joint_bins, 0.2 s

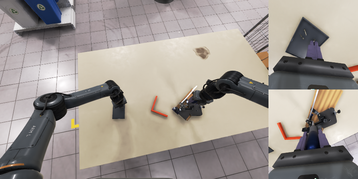R joints 90 65 -119 105 -62 -8 -37, 406 -390 182, 0 -1 -100, -26 -97 1, 35. L joints 57 21 -98 75 -62 -21 -13, 412 103 24, -5 -2 -100, 44 -90 0, 2. Torso joints 540. Base. Head 0 69. Camera 216 0 887, 36 0 -93, 0 -100 0

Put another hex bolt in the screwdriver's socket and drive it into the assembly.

128 128 128 128 128 128 128 0 126 128 125 128 134 122 127 12 128 128 128 128 128 128
